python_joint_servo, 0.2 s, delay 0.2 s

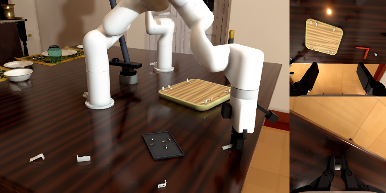R joints 20 47 -35 92 33 52 -55, 659 -418 29, 0 0 -100, 46 -89 0, 14. L joints 51 -17 -13 108 -4 88 -141, 376 107 384, 0 -1 -100, 0 100 -1, 89. Camera 766 -1201 454, -45 82 -35, 88 48 0
right.servo_j([0.341, 0.818, -0.612, 1.603, 0.568, 0.906, -0.959])
right.gripper.move(0.014)
left.servo_j([0.889, -0.297, -0.224, 1.889, -0.065, 1.543, -2.465])
left.gripper.move(0.089)

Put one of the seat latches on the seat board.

right.servo_j([0.387, 0.758, -0.666, 1.618, 0.563, 0.975, -0.918])
right.gripper.move(0.000)
left.servo_j([0.882, -0.340, -0.271, 1.986, 0.010, 1.416, -2.521])
left.gripper.move(0.041)
